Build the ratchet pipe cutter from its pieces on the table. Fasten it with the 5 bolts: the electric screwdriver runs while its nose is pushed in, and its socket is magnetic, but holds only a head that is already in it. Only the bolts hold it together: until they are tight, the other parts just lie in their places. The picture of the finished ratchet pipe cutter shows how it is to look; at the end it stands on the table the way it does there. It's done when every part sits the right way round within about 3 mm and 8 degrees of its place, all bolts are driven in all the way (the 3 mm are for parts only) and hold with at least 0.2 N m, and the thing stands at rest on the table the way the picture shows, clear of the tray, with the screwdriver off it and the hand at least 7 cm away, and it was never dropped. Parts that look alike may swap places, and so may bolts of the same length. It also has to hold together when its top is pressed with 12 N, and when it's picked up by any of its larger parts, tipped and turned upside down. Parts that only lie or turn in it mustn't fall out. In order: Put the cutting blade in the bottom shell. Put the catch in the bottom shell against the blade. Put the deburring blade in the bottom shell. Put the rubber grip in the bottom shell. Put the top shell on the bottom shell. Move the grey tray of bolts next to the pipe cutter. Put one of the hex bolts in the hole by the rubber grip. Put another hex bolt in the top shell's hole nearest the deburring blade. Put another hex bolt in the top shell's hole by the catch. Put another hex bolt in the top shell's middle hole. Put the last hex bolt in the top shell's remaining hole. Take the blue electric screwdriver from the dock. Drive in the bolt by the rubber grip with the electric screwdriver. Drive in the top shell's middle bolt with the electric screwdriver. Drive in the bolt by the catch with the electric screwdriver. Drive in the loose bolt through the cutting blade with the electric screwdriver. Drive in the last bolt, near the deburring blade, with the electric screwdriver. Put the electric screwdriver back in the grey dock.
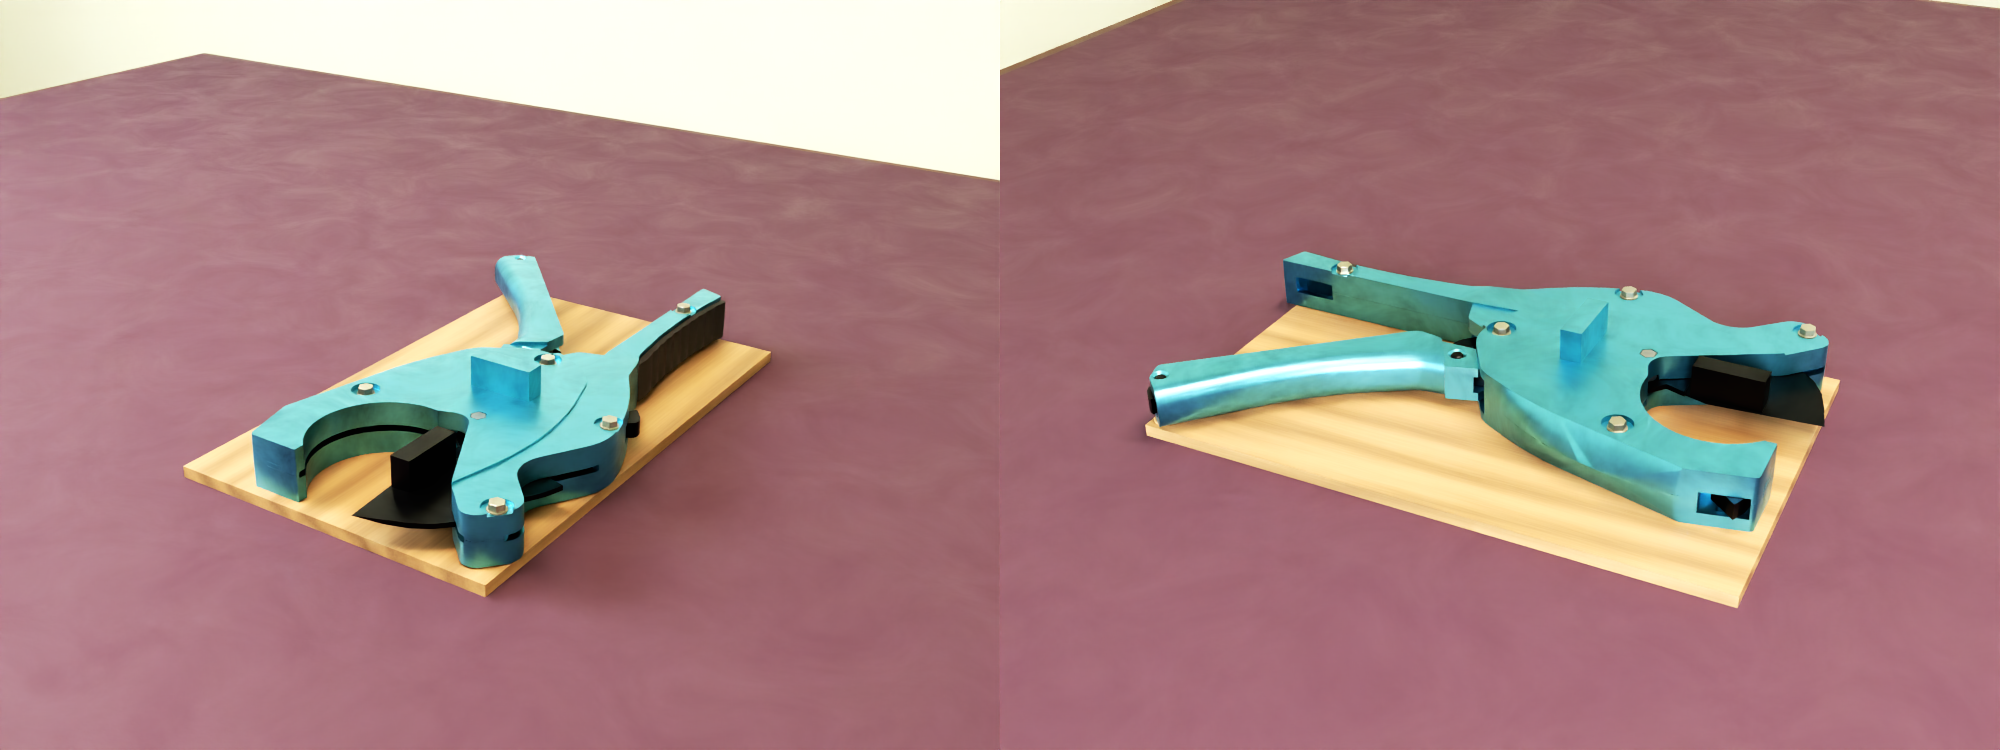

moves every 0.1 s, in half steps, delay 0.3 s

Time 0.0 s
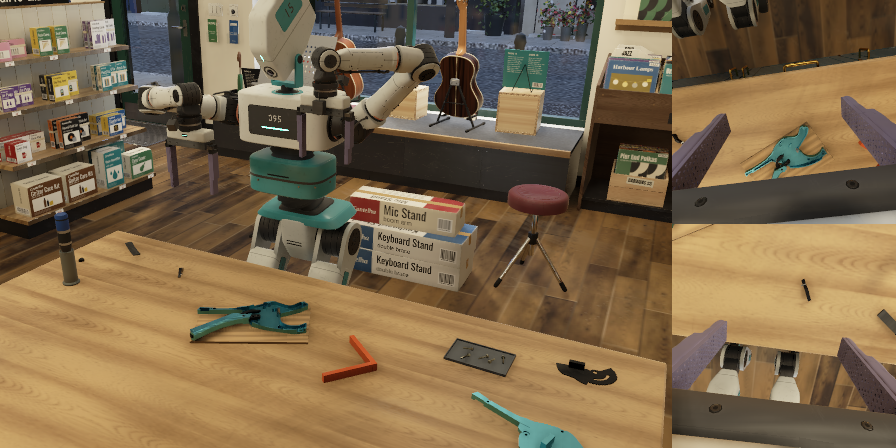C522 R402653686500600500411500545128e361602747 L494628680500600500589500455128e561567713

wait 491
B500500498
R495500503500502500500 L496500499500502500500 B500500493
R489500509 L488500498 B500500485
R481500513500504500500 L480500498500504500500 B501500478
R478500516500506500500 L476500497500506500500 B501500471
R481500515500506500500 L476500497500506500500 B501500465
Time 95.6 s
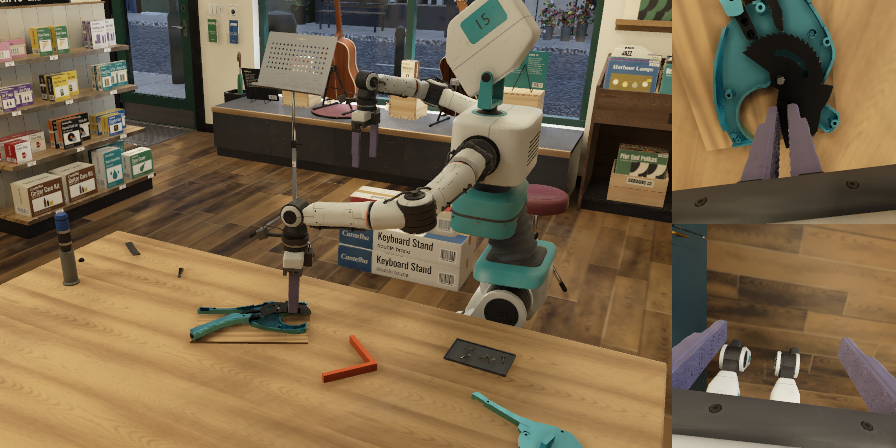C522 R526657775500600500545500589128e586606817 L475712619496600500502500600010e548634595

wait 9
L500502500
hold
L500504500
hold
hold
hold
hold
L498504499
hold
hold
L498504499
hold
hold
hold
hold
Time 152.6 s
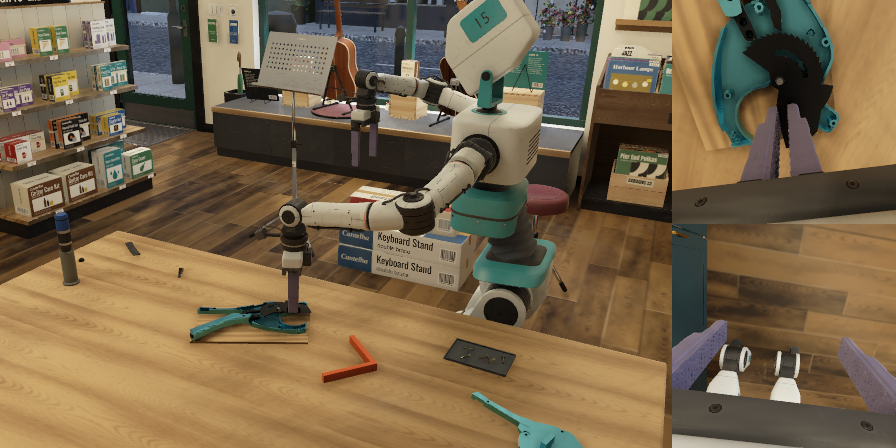C522 R526656775500600500545500589128e586605817 L475712619498600500502500600010e547635595

L501502503501500498500
hold
hold
hold
hold
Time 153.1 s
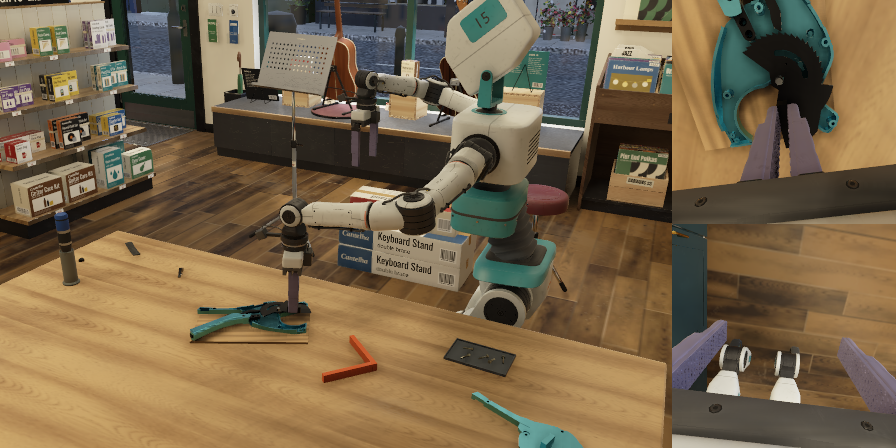C522 R526656775500600500545500589128e586605817 L475712620498600500502500600010e547635595

L500502500
hold
L500504500
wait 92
L503502499
hold
L503504499
L503504499
hold
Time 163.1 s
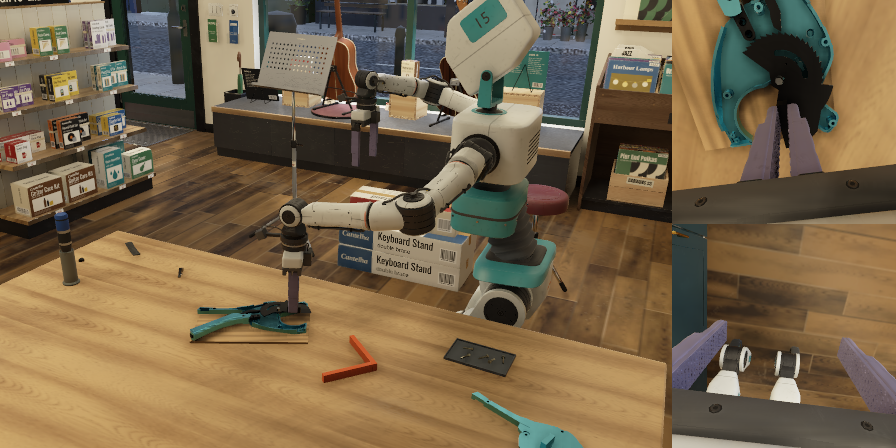C522 R526656775500600500545500589128e586605817 L475712620498600500502500600010e547635595

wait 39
L501502496
hold
L501504496
hold
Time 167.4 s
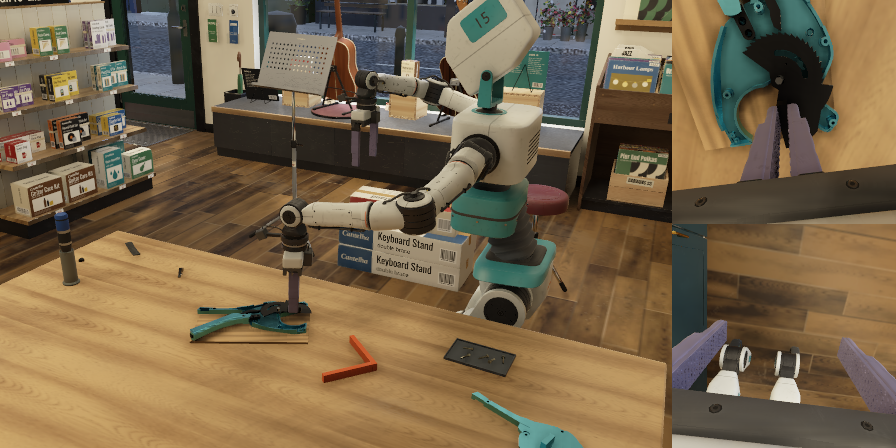C522 R526656775500600500545500589128e586605817 L475712620497600500502500600010e547634595

L501502498
hold
hold
hold
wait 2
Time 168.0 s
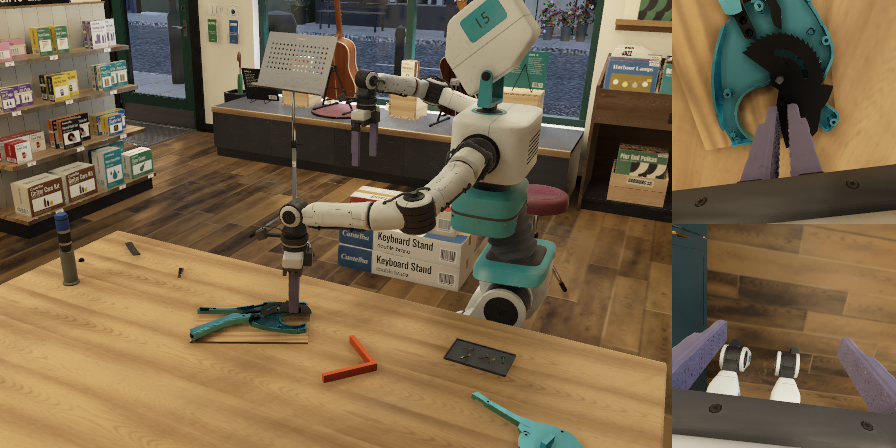C522 R526656775500600500545500589128e586605817 L475712619498600500502500600010e547634595

hold
hold
hold
hold
hold
hold
hold
hold
hold
hold
hold
hold
hold
hold
hold
hold
hold
hold
hold
hold
hold
hold
hold
hold
hold
hold
hold
hold
hold
hold
hold
hold
hold
hold
hold
hold
L498502499
hold
hold
hold
hold
hold
hold
hold
hold
hold
hold
hold
hold
hold
L498502499
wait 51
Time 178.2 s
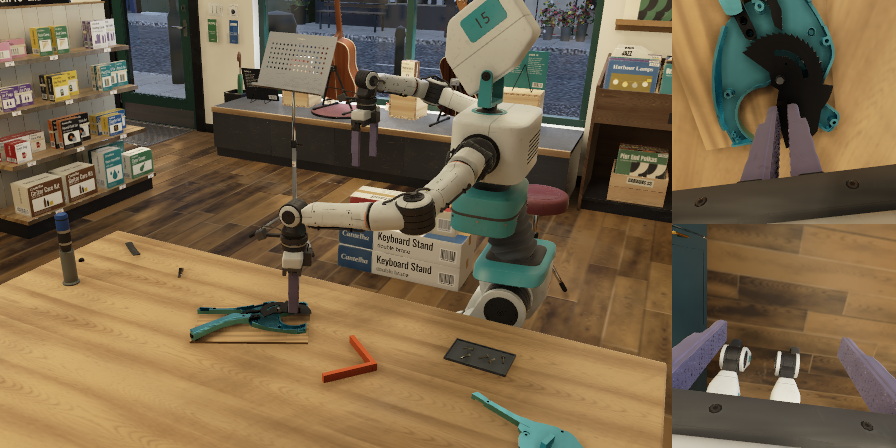C522 R526656775500600500545500589128e586605817 L475712619498600500502500600010e547635595

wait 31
L499502502
hold
L497502501
L497500501
hold
hold
hold
hold
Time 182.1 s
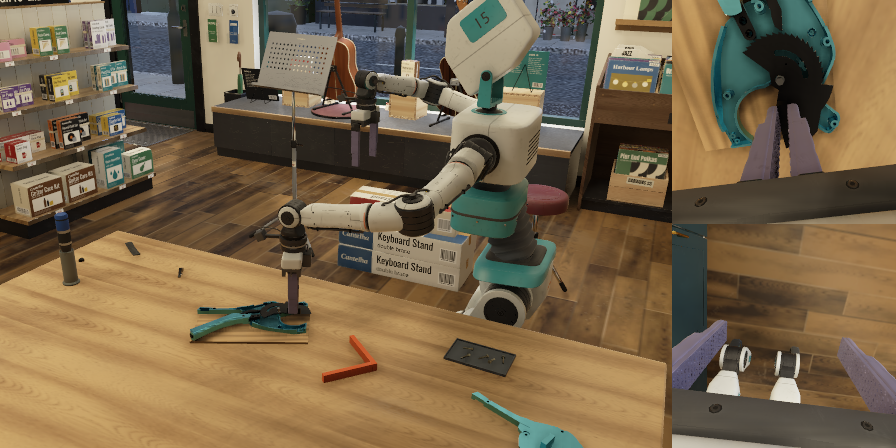C522 R526656775500600500545500589128e586605817 L475712619499600500502500600010e547636596

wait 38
L500502500
hold
L500504500
hold
L500502500
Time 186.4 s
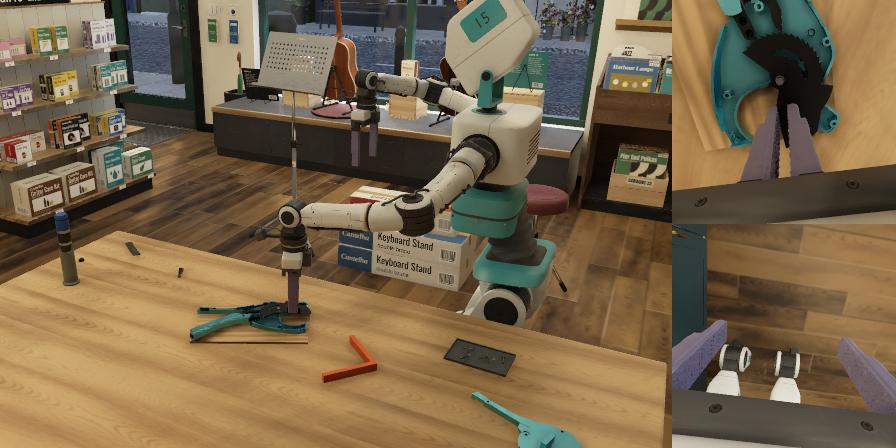C522 R526656775500600500545500589128e586605817 L475712619498600500502500600010e547635596

hold
hold
hold
hold
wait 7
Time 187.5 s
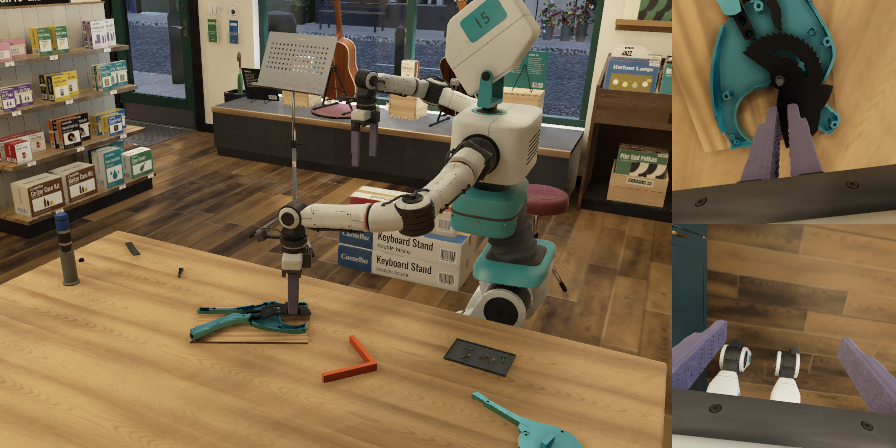C522 R526656775500600500545500589128e586605817 L475713619498600500502500600010e547636596

hold
L500500500500500500514
L500500500500500500510
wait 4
L500498500
L500494500
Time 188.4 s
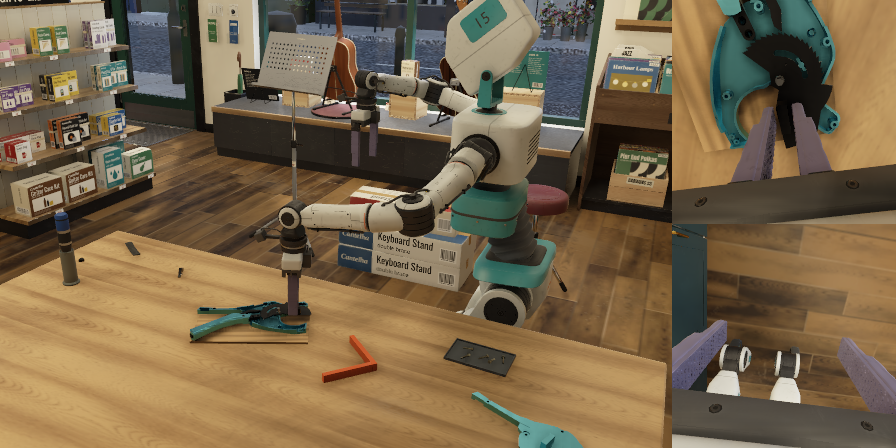C522 R526656775500600500545500589128e586605817 L475713619498600500502500600020e547636596

L500486500
L500474500
L500470500
L500476500
L500486500
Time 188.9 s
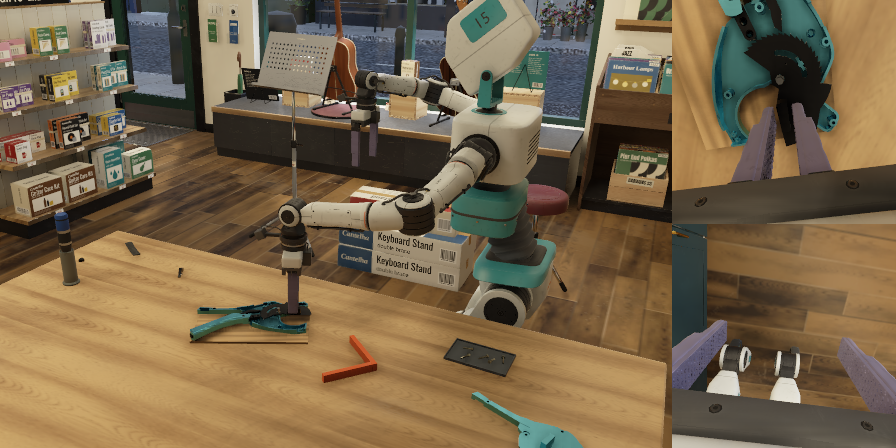C522 R526656775500600500545500589128e586605817 L475711619498600500502500600020e547635595

hold
hold
hold
L499500502
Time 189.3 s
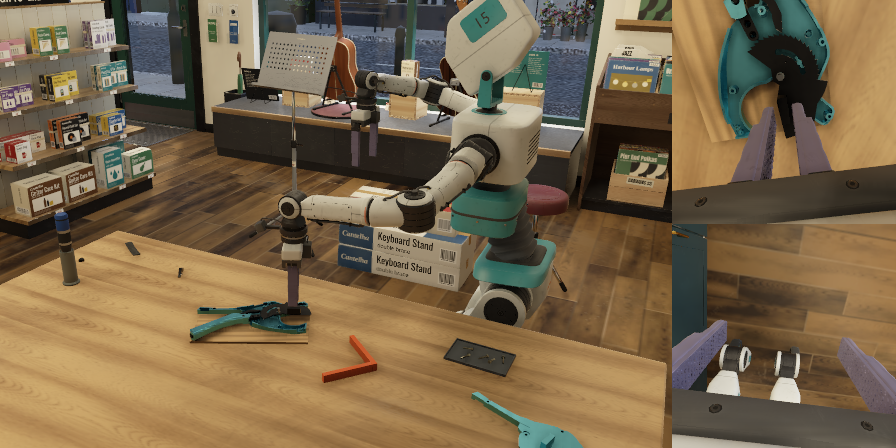C522 R526656775500600500545500589128e586605817 L475706619498600500502500600020e547633595

hold
L500500500
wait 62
L500500500500500500505
L503500505500506500500
L506500513500514500507
L514500523500530500500
L521500534500544500506
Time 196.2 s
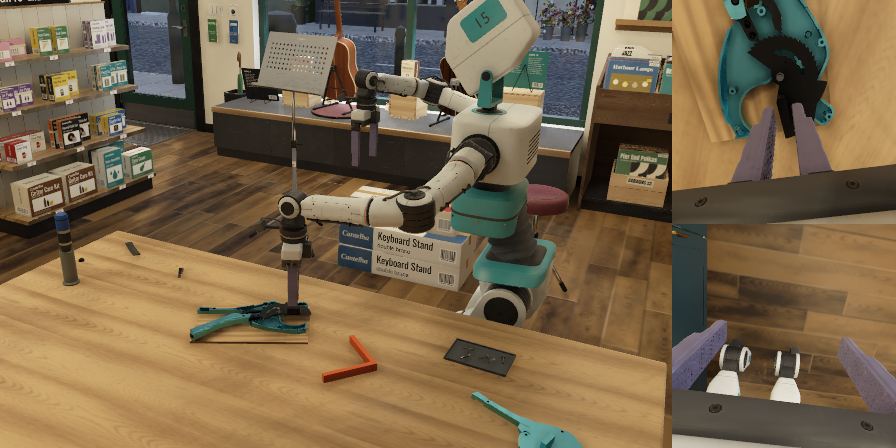C522 R526656775500600500545500589128e586605817 L475706620498600500503500600020e547633595

L525502540499556497500
L528504545499564497506
L528506545501568498500
L527506540501568498506
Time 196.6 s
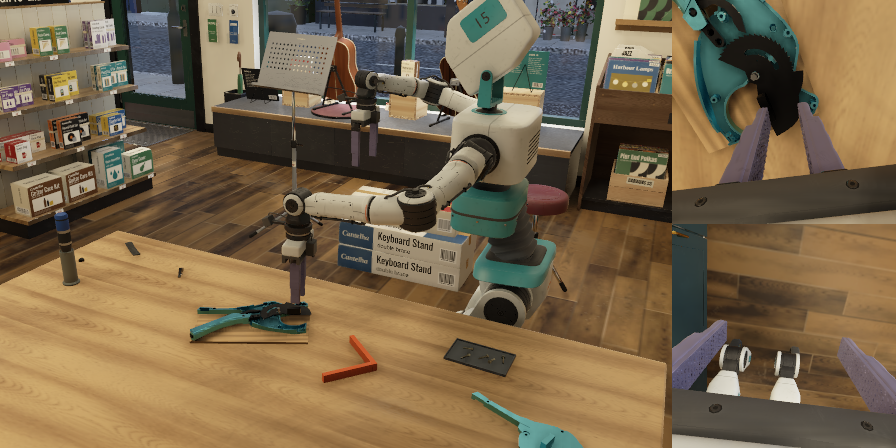C522 R526656775500600500545500589128e586605817 L479706625498600500528500596033e548632594

L524504537499568497500
L523504534499568497506
L519504531501568498500
L514504528500568500506
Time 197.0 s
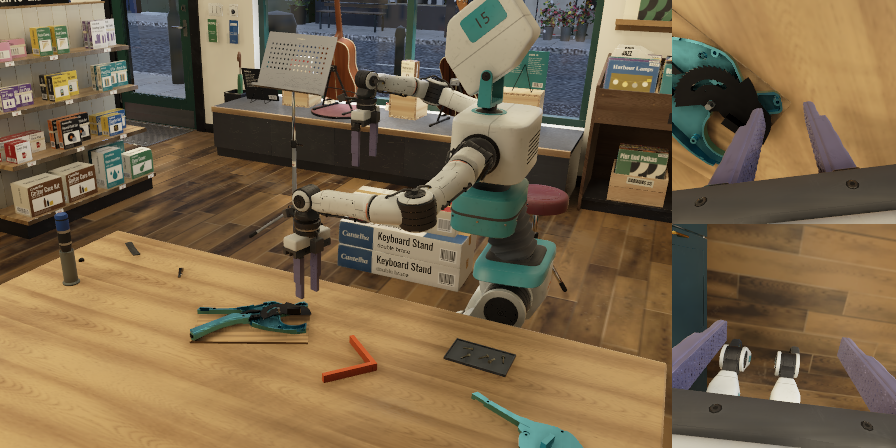C522 R526656775500600500545500589128e586605817 L485707635500600500572500570045e548633594

L512504523498568499500
L511504518498568499505
L510504514498568499500
L507504511498568499503
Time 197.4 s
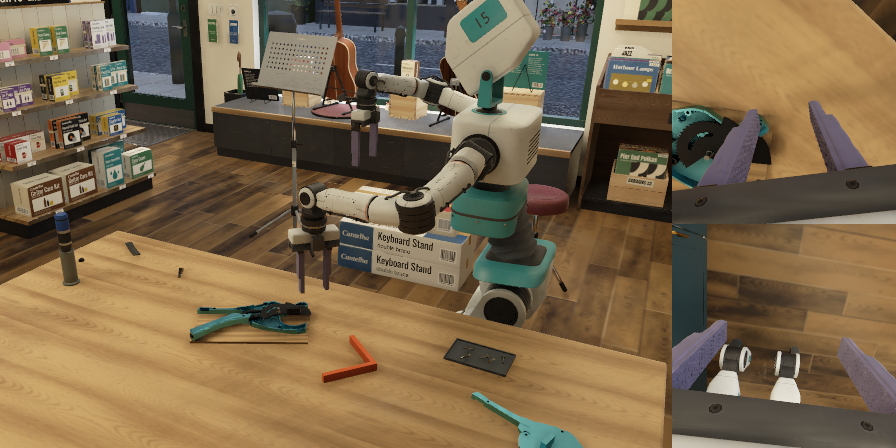C522 R526656775500600500545500589128e586605817 L488708641500600499597500525057e547634595

L505504506498568499500
L503504503500568500500
L501502496500568500500
L500502494498568499500
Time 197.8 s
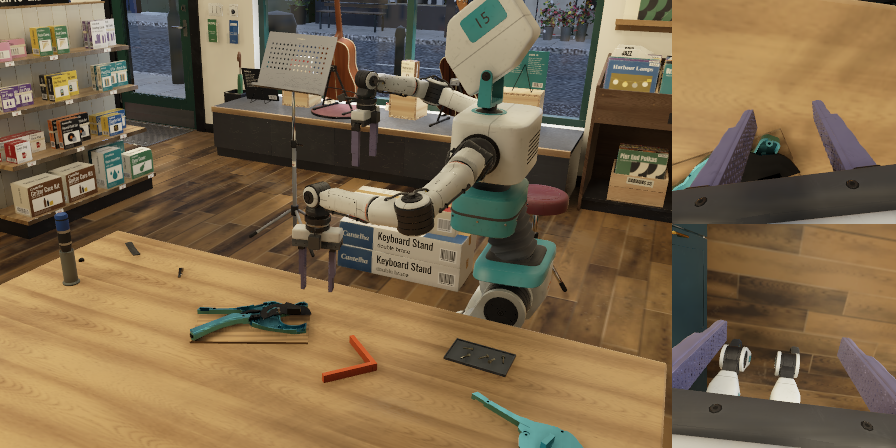C522 R526656775500600500545500589128e586605817 L490709644499600497596500473065e547635596

L499504489497568501500
L496504486499570502500
L493504483499568502500
L492506481499566502500
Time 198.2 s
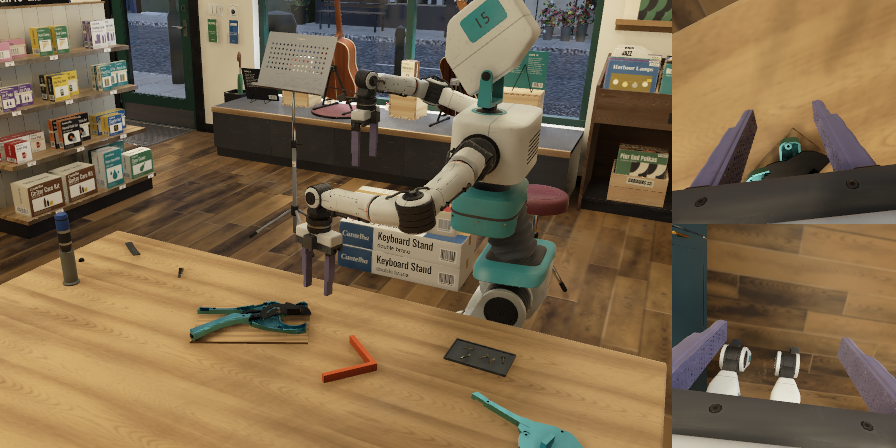C522 R526656775500600500545500589128e586605817 L490710643498600498571500429065e547634595

L492506481500560500500
L492504481500550500500
L494504486500536500500
L497504491500520500500
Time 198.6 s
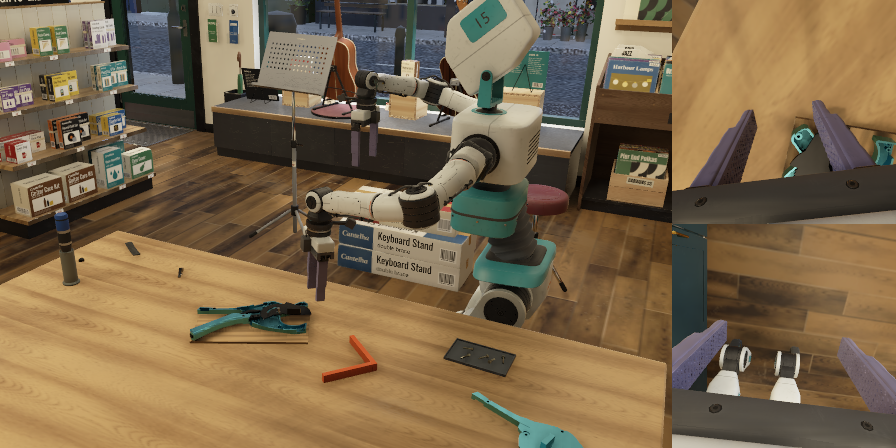C522 R526656775500600500545500589128e586605817 L489711639496600499527500404065e549630593

L497502495499508502500
hold
hold
hold
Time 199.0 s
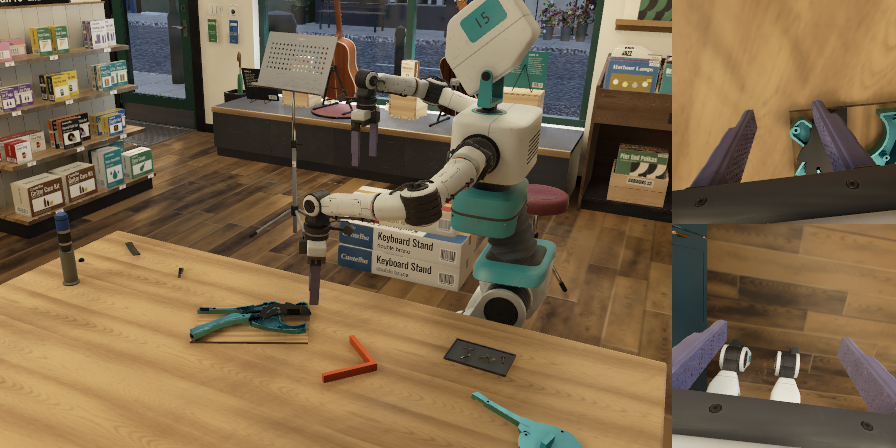C522 R526656775500600500545500589128e586605817 L488712636495600500505501400065e550628593

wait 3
B505500500
B513500500
B523500500
B533500500
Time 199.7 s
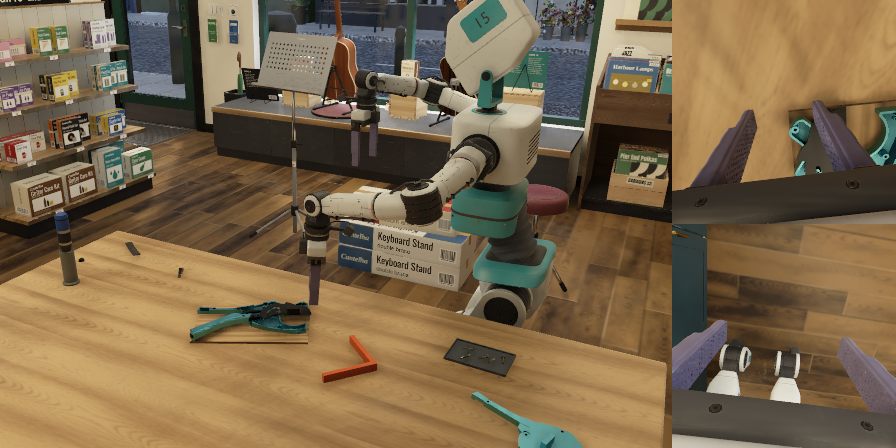C522 R526656775500600500545500589128e586605817 L488712636495600500504500400065e550628593

B541500499
R499502502 L499502502 B548500499
L499500502 B555500499
B561500499
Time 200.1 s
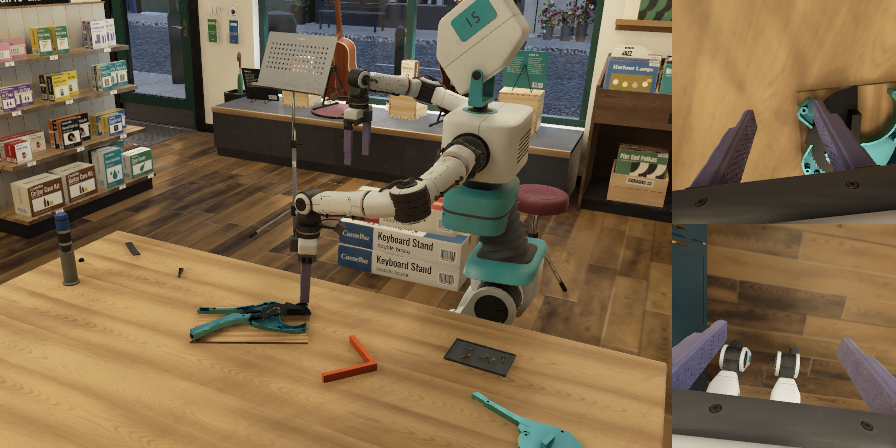C522 R518656779500600500545500589128e578605821 L479711640494600500504500400065e542628597

B564500499
B567500500
L501500498 B568500500
L500502500 B568500499
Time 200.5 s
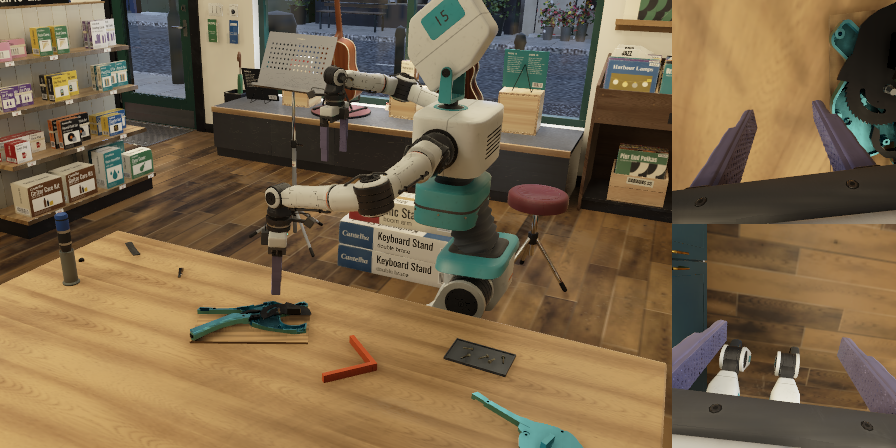C522 R497656790500600500545500589128e558605832 L458711651495600500504500400065e520628607

L499502502 B567500499
B565500499
L500498500500502500500 B561500499
B555500499
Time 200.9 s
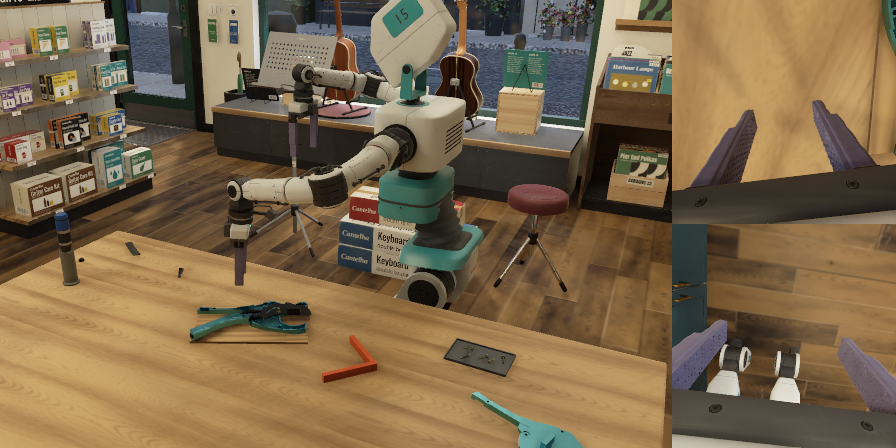C522 R471657803500600500545500589128e531605845 L431712665495600500504500400065e494628620

L501498498500500500500 B549500499
B542500500
L501500498 B534500500
B525500500
